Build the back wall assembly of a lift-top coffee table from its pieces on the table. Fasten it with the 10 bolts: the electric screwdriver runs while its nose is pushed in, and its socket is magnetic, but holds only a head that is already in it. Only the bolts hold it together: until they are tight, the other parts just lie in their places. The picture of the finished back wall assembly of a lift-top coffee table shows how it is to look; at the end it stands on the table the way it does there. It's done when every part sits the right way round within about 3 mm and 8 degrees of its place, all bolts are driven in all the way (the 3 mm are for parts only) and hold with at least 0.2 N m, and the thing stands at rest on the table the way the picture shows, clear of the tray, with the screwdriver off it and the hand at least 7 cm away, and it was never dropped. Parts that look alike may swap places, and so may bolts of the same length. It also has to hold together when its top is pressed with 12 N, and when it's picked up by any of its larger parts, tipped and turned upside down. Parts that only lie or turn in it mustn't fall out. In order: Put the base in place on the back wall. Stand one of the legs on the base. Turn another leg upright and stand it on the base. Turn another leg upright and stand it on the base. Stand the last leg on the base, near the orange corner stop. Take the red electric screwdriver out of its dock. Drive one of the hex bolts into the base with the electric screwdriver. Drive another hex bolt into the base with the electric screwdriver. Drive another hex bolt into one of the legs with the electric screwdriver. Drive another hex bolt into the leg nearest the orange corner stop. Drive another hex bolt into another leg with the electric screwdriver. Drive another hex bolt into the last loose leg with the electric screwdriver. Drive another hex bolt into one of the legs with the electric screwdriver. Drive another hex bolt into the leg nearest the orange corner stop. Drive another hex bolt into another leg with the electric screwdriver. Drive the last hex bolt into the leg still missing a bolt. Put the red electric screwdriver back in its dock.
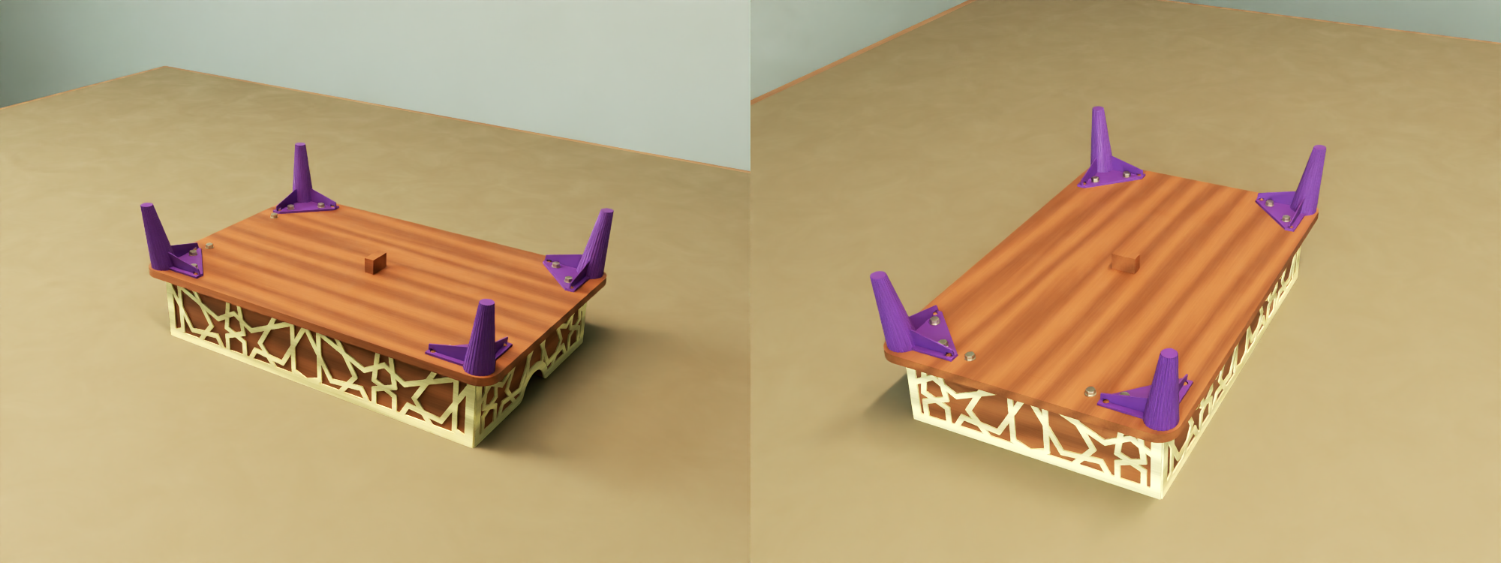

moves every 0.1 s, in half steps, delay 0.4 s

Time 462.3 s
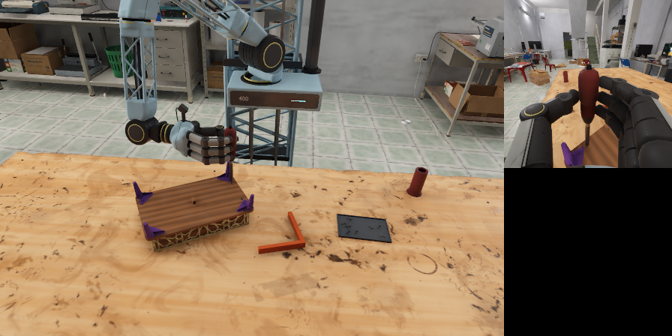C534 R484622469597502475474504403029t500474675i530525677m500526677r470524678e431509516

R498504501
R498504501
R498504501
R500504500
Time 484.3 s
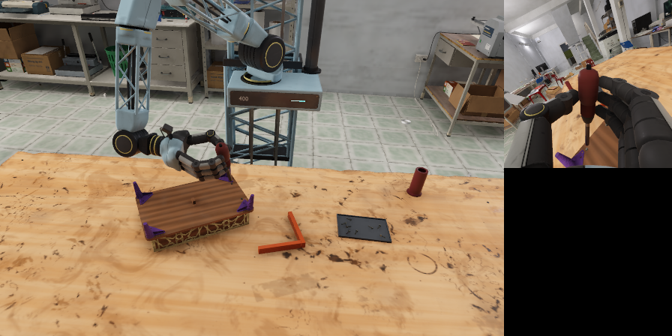C534 R480623453597502475477545414029t500473675i530525677m500526677r470524677e435514507

R572476478491478500500
R589478476490474498500
R601484474488472499500
R605488477488470499500
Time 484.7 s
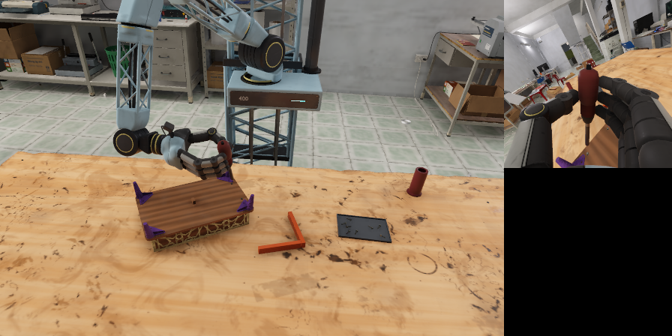C534 R482621452597501477479544413029t500473675i530525677m500526677r470524677e437513506

R607492476487470500500e555510449
R608496473487470500500
R610498476487470500500
R608500477488472499500
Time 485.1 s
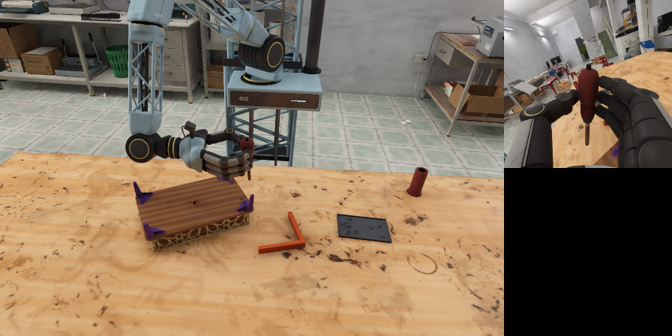C534 R499616448600500494494538408029t500473675i530525677m500526677r470524677e445512500

R608502477488472499500
R608502477487470500500e566522450
R608506477487470500500t500520493r500490497
R608508477488470502500
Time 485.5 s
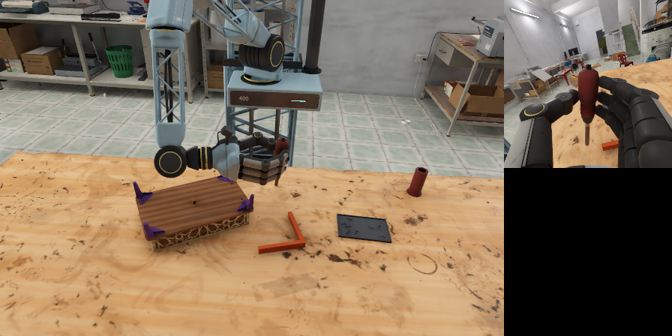C534 R522615443599501516515529406029t500473675i530525677m500526677r470524677e456514489

R609510479488470502500
R610510481487470500500
R611514483488472499500e583540456
R606518483488472499500
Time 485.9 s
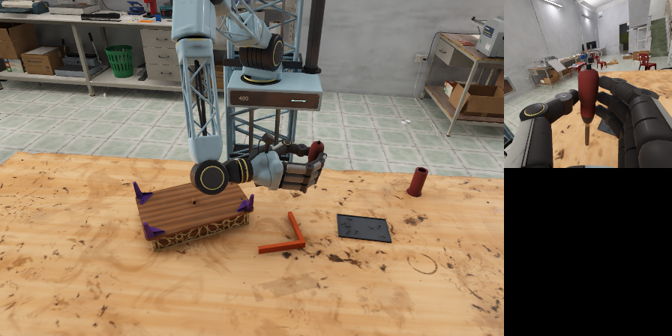C534 R544616439593503537535521409029t500473675i530525677m500526677r470524677e469520479

R606522483487470500500
R605526481487470500500
R600532484487472500500
R590536487488476499500
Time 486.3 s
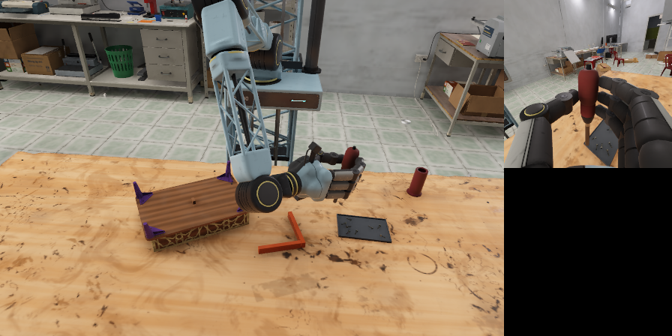C534 R566619435583507556555513417029t500473675i530525677m500526677r470524678e484527469

R571540490491482500500
R549540490496488500500e554550483
R526532493
R510522497
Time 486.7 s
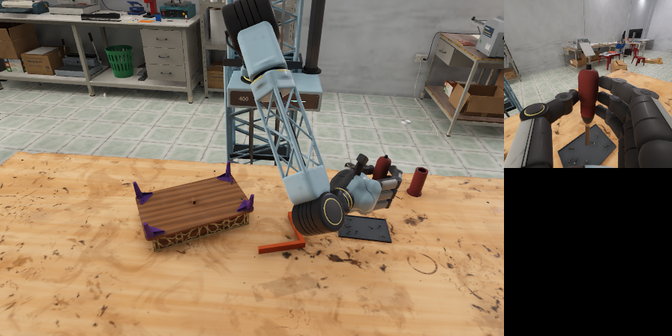C534 R587625432569513572571507430029t500473675i530525677m500526677r470524678e502539461

hold
hold
hold
hold
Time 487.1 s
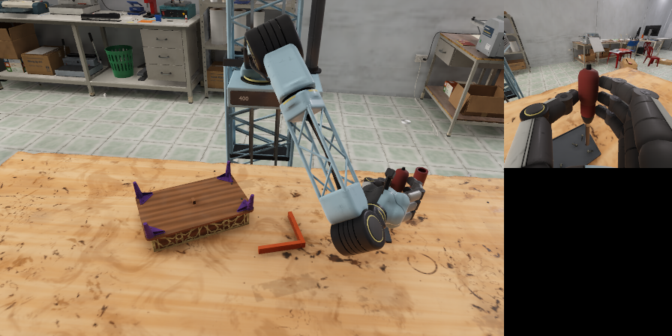C534 R598633430561516578578504438029t500473675i530525677m500526677r470524678e514550457

hold
hold
hold
hold
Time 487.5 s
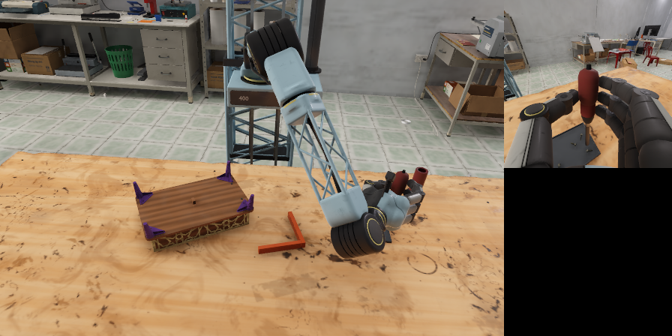C534 R598634430561516577578504437029t500473675i530525677m500526677r470524678e514551457

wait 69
R500500500
R500504500
R501508502
R503514505
R504518507
R502518504
R500512500
R500508500
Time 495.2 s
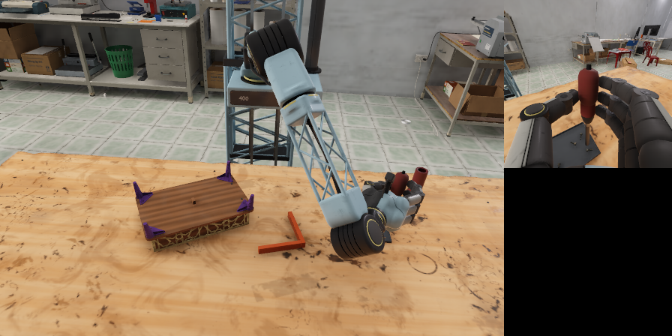C534 R598635430561516577578504437029t500473675i530525677m500526677r470524678e514552457

R500504500
R499502498
R495500494
R492498493
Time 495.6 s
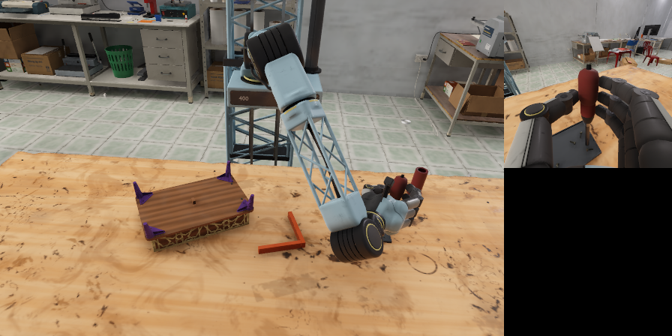C534 R598639430561516577578504437029t500473675i530525677m500526677r470524678e515554456

R492498493
hold
hold
hold
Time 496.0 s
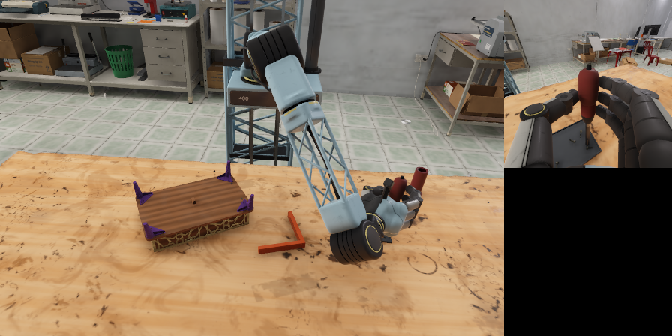C534 R598639430561516577578504437029t500473675i530525677m500526677r470524678e515555456

R501498502
hold
hold
hold
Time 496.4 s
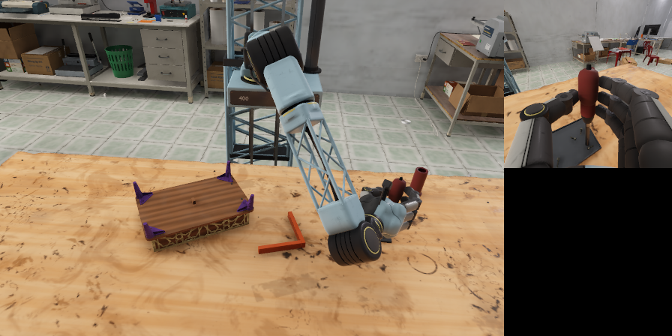C534 R597639429561516577578504437029t500473675i530525677m500526677r470524678e514555456

hold
hold
hold
hold
hold
hold
hold
hold
hold
hold
hold
Rm500489497
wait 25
Ri500491498
hold
hold
Ri500490497
hold
hold
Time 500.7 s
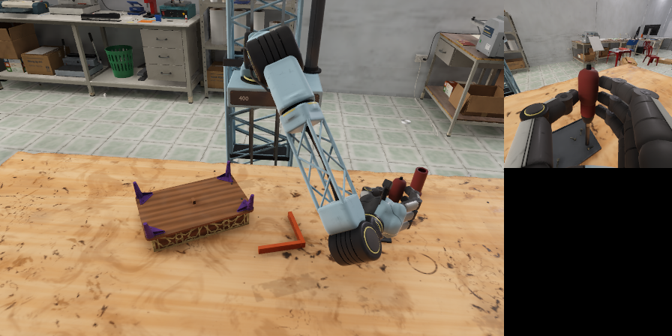C534 R597639429561516577578504437029t500473675i530525677m500526677r470524678e514555456

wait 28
Ri500489497
hold
hold
hold
hold
hold
R497498499
R495498496
hold
R498500496
R500498500
R499498503
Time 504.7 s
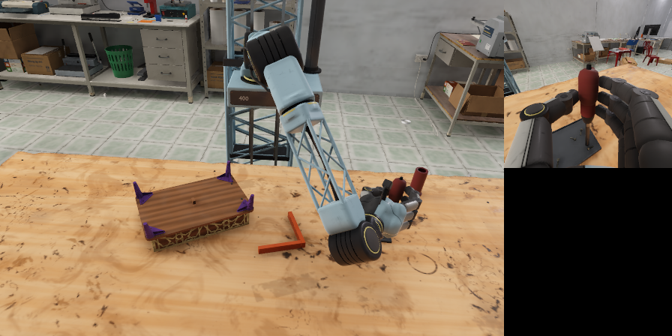C534 R597639429561516577578504437029t500473675i530525678m500526677r470524678e514555456

hold
hold
hold
hold
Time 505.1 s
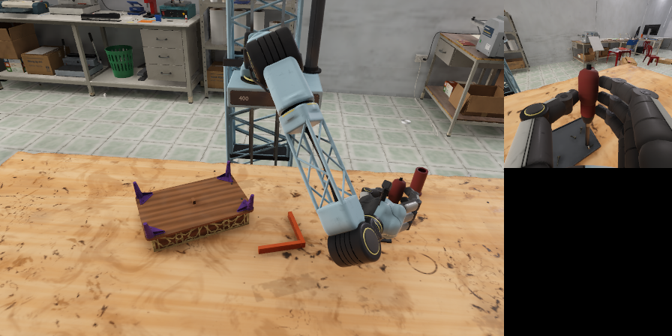C534 R597639428561516577578504437029t500473675i530525678m500526677r470524678e514556456

hold
Rt500519493
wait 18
Ri500489496
hold
hold
hold
hold
hold
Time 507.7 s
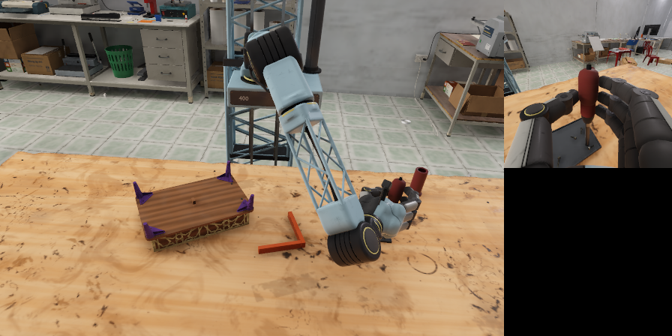C534 R597639429561516577578504437029t500473675i530525677m500526677r470524678e514555456

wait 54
R501494502m500489496
R501488502
R500484500
R497484499i500490497
R498486501497498499500
R498490505496494500500
R495492512490484498500
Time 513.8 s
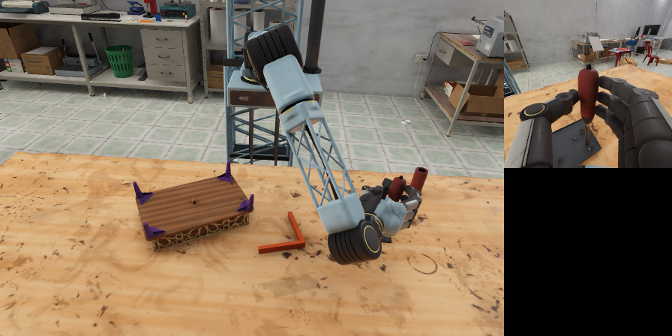C534 R597638429561516577578504437029t500473675i530525677m500526677r470524678e514555456

R492494520483474498500m500489497
R487496527475462495500
R482498534469454493500
R476502535465448494500
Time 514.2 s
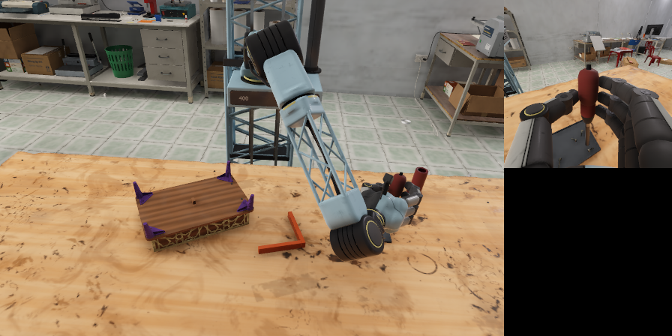C534 R597636430559518578579502439029t500473675i530525677m500526677r470524678e514552457

R470504534463446494500e551452520
R468508530463444494500
R467510527463442494500
R462514522461442495500
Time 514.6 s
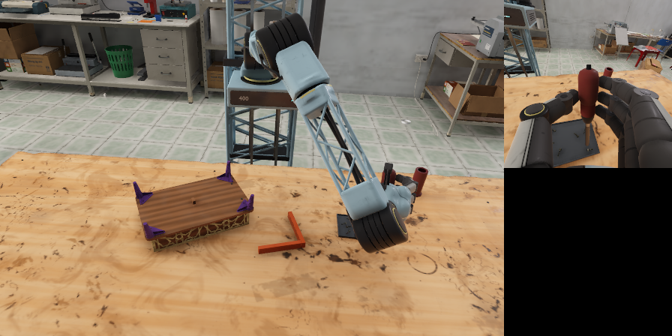C534 R593636435538531587592490463029t500473675i530525677m500526677r470524678e520549458

R461516520461442495500
R458518515461444494500
R458520511462444493500
R455522505461444494500
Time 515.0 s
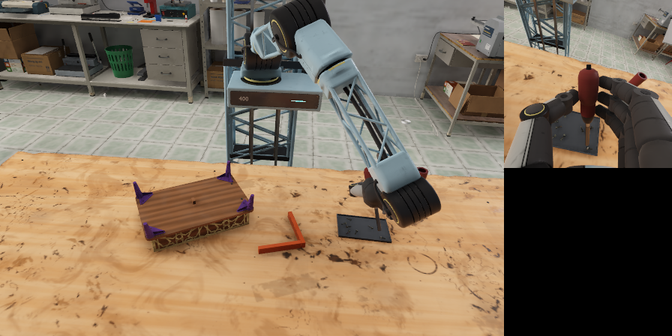C534 R586639441506553585598481504029t500473675i530525677m500526677r470524678e528539462

R457522500461442494500
R459522495461442494500
R459522490461444494500
R459524483461444494500
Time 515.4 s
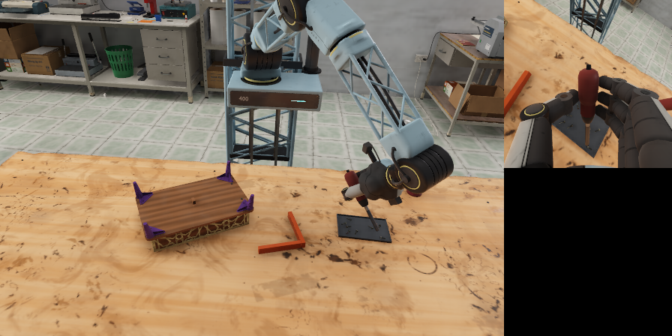C534 R576644444480573566587483546029t500473675i530525677m500526677r470524678e532525469

R460522480461444494500
R465520476462446493500r500490497
R468520474463448494500
R475518475468454494500
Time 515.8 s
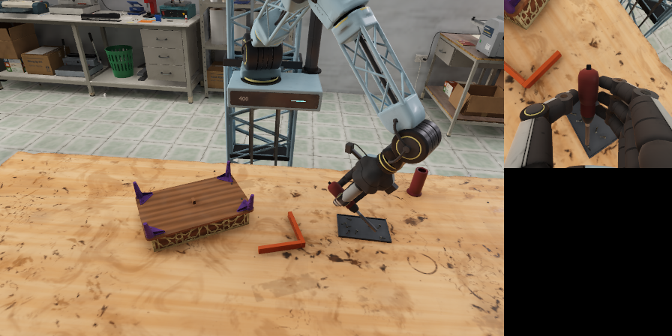C534 R568649441464587532562496578029t500473675i530525677m500526677r470524678e534511479

R480514479474462493500
R488510486482474496500
R492510493489484497500
R498506496495492498500
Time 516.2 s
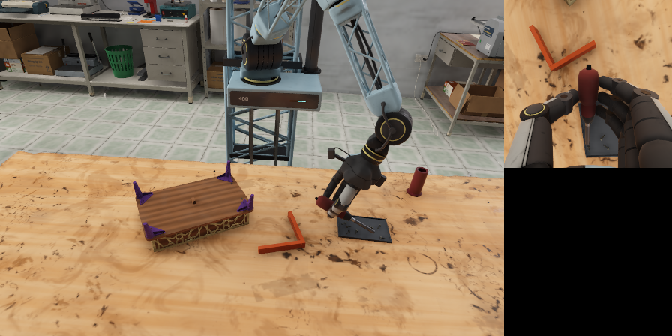C534 R560654435462593496529516594029t500473675i530525677m500526677r470524678e535500488

hold
hold
hold
hold
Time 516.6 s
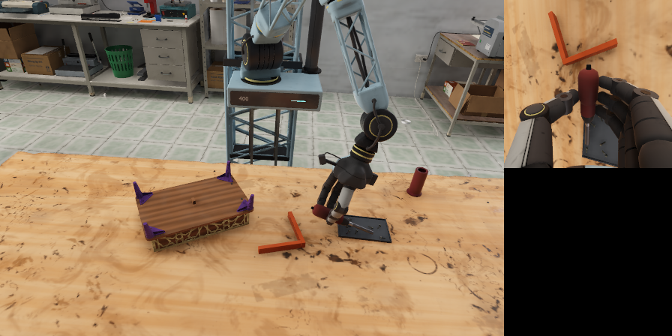C534 R558657432467592480514526596029t500473675i530525677m500526677r470524678e537497492

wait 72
R500500500
R504500498
R512502496
R518506495
R518508495
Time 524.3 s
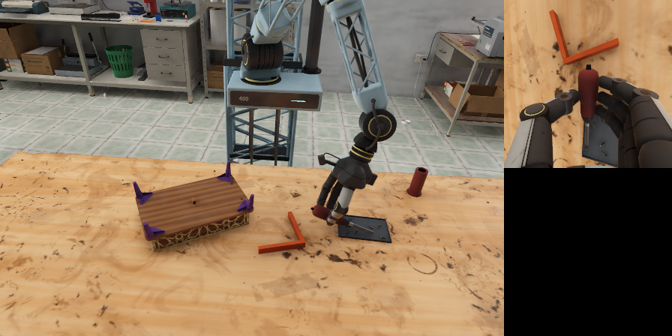C534 R558657432467592479514526595029t500473675i530525677m500526677r470524678e537496492

R512506496
R508504498
R506506499
hold
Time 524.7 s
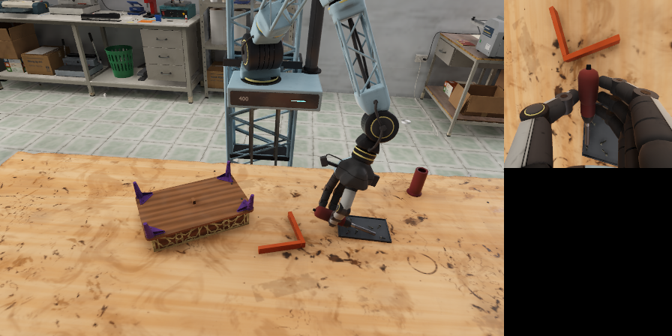C534 R560658431467592479514526595029t500473675i530525677m500526677r470524678e538498491

R502502499
hold
R500500500498500501500
hold
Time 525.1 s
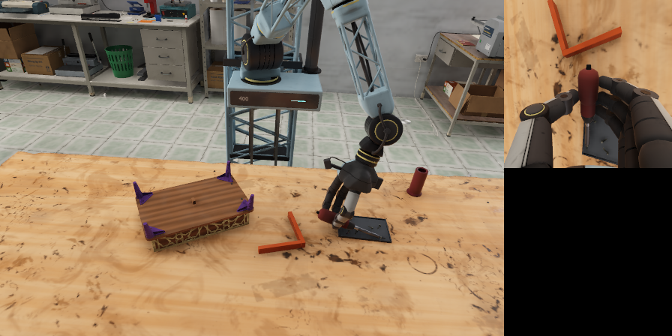C534 R563660431467592479514526595029t500473675i530525677m500526677r470524678e540499490

R501498502
hold
hold
hold
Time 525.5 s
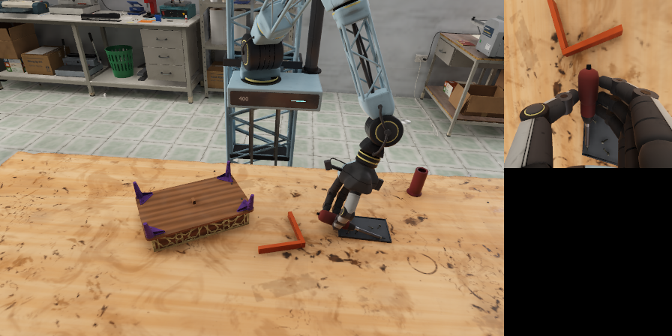C534 R563660431467592479514527595029t500473675i530525677m500526677r470524678e540500490

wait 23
Ri500489496
hold
hold
hold
hold
hold
hold
hold
hold
hold
hold
hold
hold
hold
hold
hold
hold
hold
hold
hold
hold
hold
hold
R500498500
R500496500
R500494500m500490497
R500492500
R503494501
R504496500
R507500501
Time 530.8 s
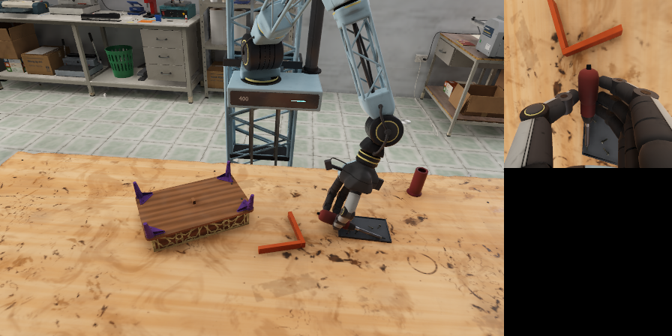C534 R563660431467592478514527595029t500473675i530525677m500526677r470524678e540499490

R506502499
R506502499
R506500499
R506500499
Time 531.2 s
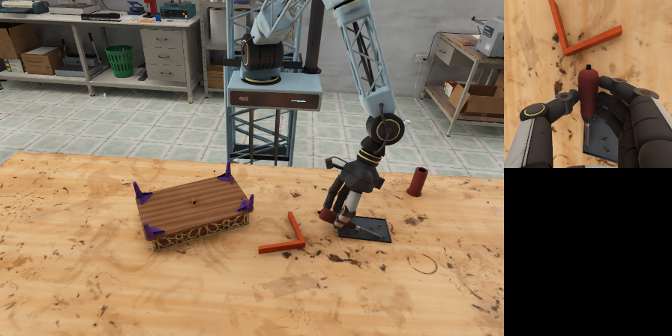C534 R563659431467592478514527595029t500473675i530525677m500526677r470524678e540499490

hold
hold
hold
hold
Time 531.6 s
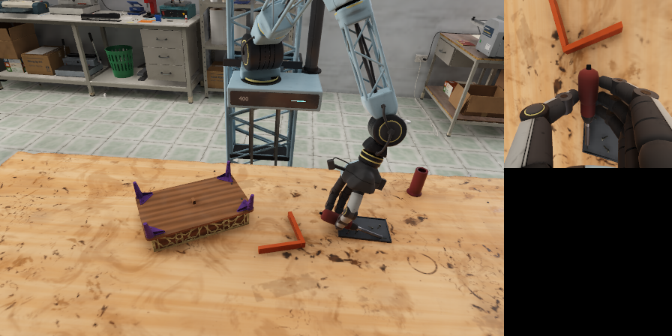C534 R565660430467592479514527595029t500473675i530525677m500526677r470524678e541500490

hold
hold
hold
hold
hold
hold
hold
hold
hold
hold
hold
hold
hold
hold
hold
hold
hold
Rr500489496
hold
hold
hold
hold
Rr500490497
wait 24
Ri500490497
hold
R503498501
R504498500
R506498499
R508498498
R508498498
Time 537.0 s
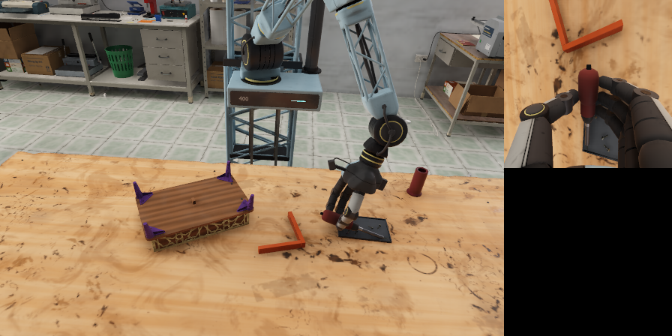C534 R565660430467592478514527595029t500473675i530525677m500526677r470524678e541500490

R507500501
R504500500
Ri500489497
R503498501
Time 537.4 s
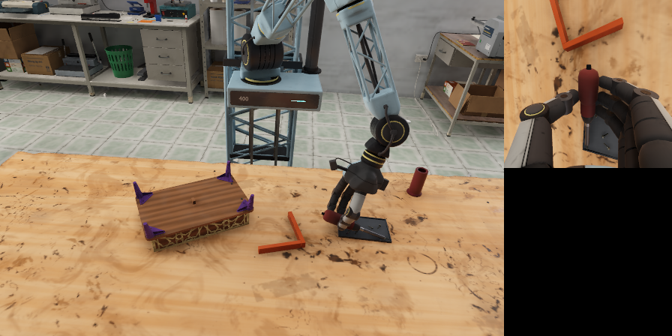C534 R566660430467592478514527595029t500473675i530525677m500526677r470524678e542500490

hold
hold
R500494500
R498490501
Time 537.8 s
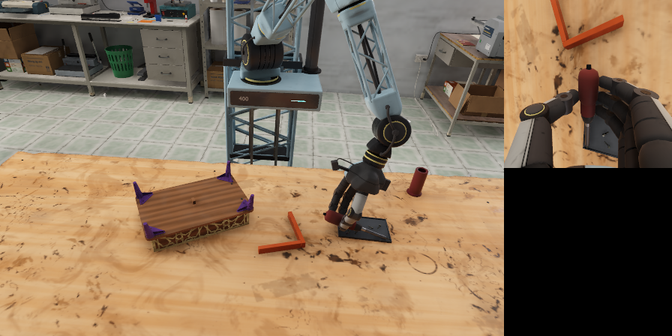C534 R567660430467592478514527595029t500473675i530525677m500526677r470524678e542501489

R495484503
R492474502
R493468499
R496472500
R498484501
hold
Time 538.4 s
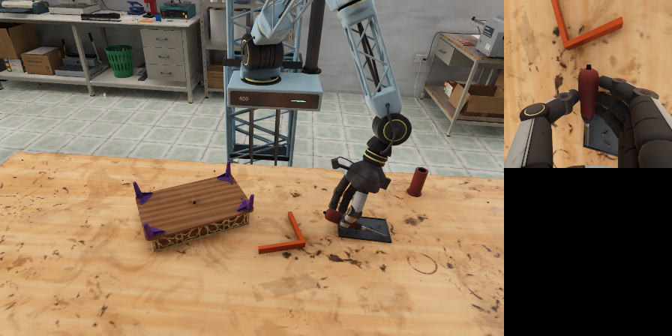C534 R567658430467592478514527595029t500473675i530525677m500526677r470524678e542500490

R500496500
hold
hold
hold
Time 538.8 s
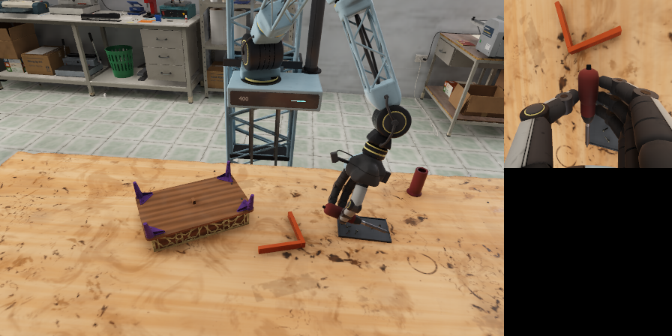C534 R566653430467592478514527595029t500473675i530525677m500526677r470524678e540497493

hold
hold
hold
hold
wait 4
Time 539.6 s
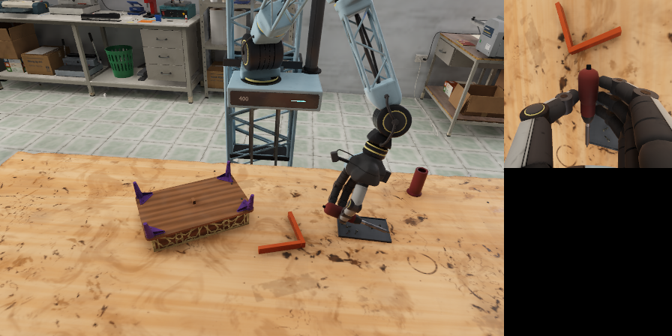C534 R566653430467592479514527595029t500473675i530525677m500526677r470524678e539496493

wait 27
Rr500489496
hold
hold
hold
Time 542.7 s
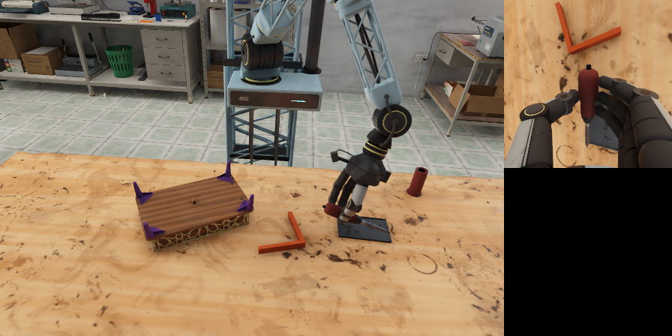C534 R566653430467592479514527595029t500473675i530525677m500526677r470524678e539496493

hold
hold
hold
hold
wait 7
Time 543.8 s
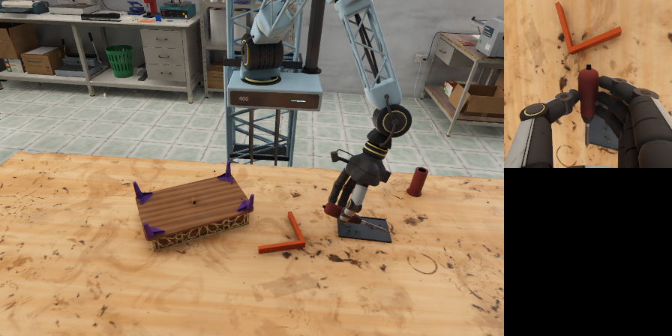C534 R566653430467592479514527595029t500473675i530525677m500526677r470524678e539496493

hold
hold
hold
hold
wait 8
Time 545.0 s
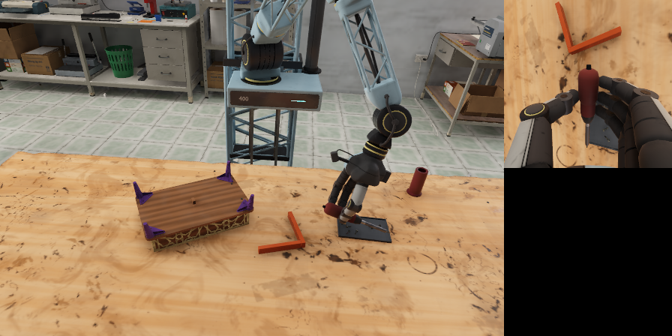C534 R566653430467592479514527595029t500473675i530525677m500526677r470524678e539496493

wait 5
R498496501
R493488504
R485478506
R472464512503502505500
R460454519506504512500
R444444527508506519500
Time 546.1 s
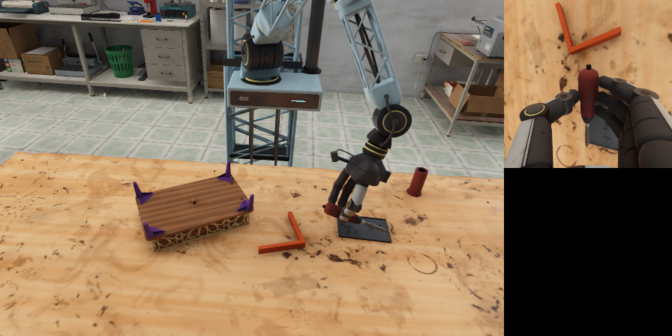C534 R566653430467592479514527595029t500473675i530525677m500526677r470524678e539496493

R431438536509506525500
R422436541510506528500
R419438544512508532500
R416442546513510534500
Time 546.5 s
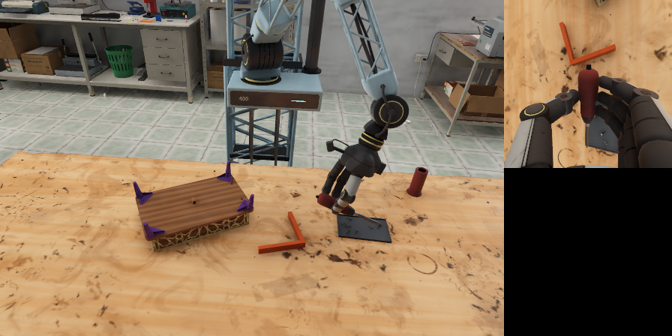C534 R559645433462590481514526596029t500473675i530525677m500526677r470524677e537492496

R416446546514510536500
R414450547515510537500
R412452548515510537500r500490497
R411454549514510540500i500489496
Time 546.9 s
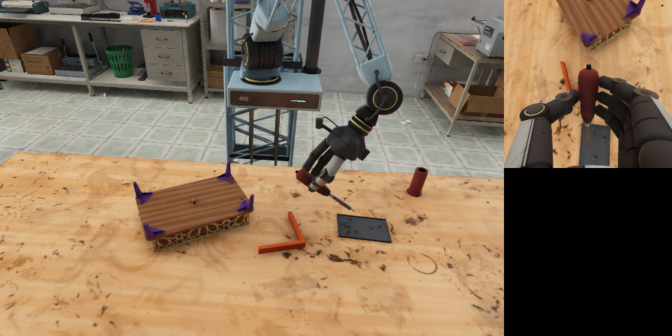C534 R543633442444582489514522597029t500473675i530525677m500526677r470524677e534486503

R409458550515512542500
R406464549516512544500
R405470547516512544500
R403476551517512545500
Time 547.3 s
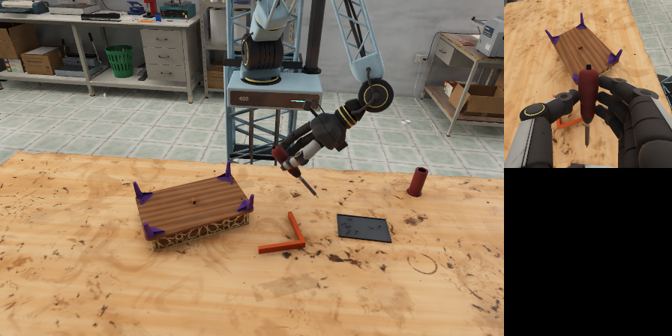C534 R525623451426567501515516598029t500473675i530525677m500526677r470524677e534484506

R403486551518512547500
R402496549518512547500
R408508544516510544500
R422520536514508536500
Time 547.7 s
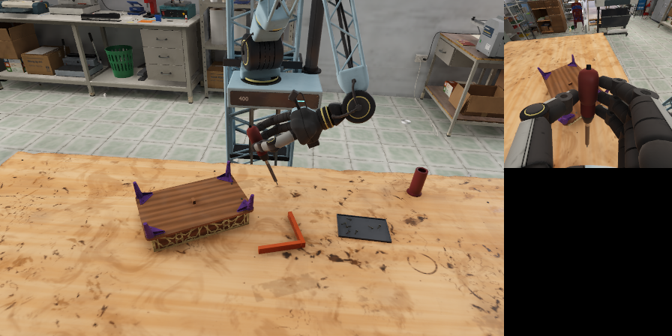C534 R505615462410543513519510598029t500473675i530525677m500526677r470524678e535486504

R442526528509506527500
R466526518
R484520508
R495510503501500502500
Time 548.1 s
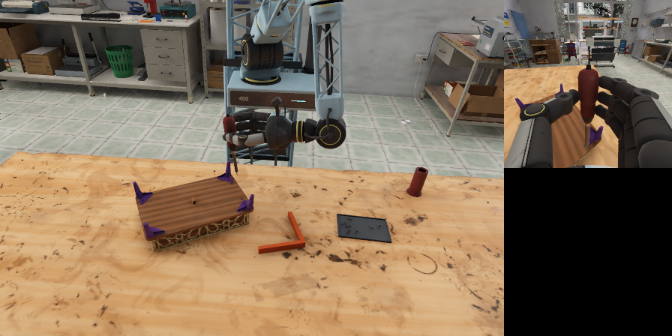C534 R486614471404512524524505597029t500473675i530525677m500526677r470524678e537496493

hold
hold
hold
hold
